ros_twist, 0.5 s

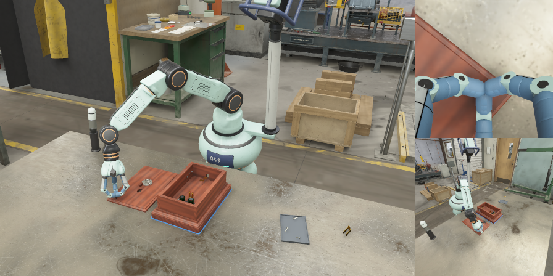R 580 -231 23, 26 22 -94, 17 -97 -17, 0, tips 0 -7 132, 7 4 133, -7 4 133. Base. Camera 1561 565 907, -82 -34 -45, -39 92 2

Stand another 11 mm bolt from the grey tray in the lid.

twist: {linear: {x: -0.001, y: 0.000, z: -0.007}, angular: {x: 0.00, y: 0.00, z: 0.00}}
gripper: {position: 0.000}
thumb: {thumb_x: 0.000, thumb_y: 0.000, thumb_z: 0.000}
index: {index_x: 0.000, index_y: 0.000, index_z: 0.000}
middle: {middle_x: 0.000, middle_y: 0.000, middle_z: 0.000}
cmd_vel: {linear: {x: 0.000, y: 0.000}, angular: {z: 0.000}}
